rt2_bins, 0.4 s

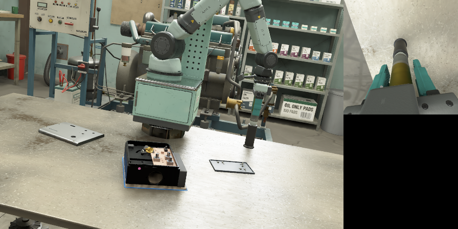R -23 380 162, 0 0 -100, 100 6 0, 48. Camera 1536 284 501, -95 -16 -26, -20 97 14

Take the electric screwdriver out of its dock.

0 128 128 128 128 128 128 243
